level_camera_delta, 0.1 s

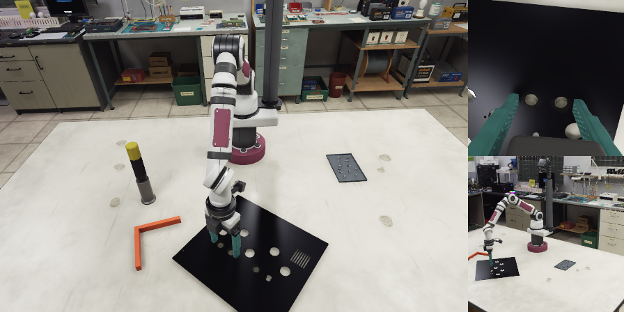R -45 650 442, 1 100 0, -78 0 62, 64. Camera 675, -2 62 78, 100 3 0

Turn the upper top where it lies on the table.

R501503500500500500500
